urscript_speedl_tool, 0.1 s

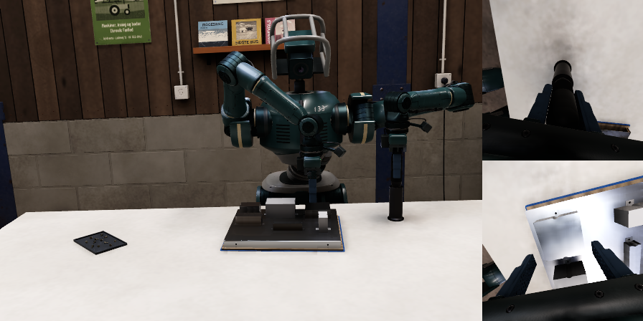R 195 428 1436, 1 100 0, -14 0 -99, 86. L 444 373 1434, 0 100 0, -24 0 -97, 33. Base. Camera 1279, -1 21 98, 100 5 0

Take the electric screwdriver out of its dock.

speedl(in_tool([-0.001, 0.005, -0.071, 0.00, 0.00, 0.00]), a=5) # right
rq_move(56) # right
speedl(in_tool([0.002, 0.000, -0.105, 0.00, 0.00, 0.00]), a=5) # left
rq_move(220) # left
set_base([0.000, 0.000, 0.00])
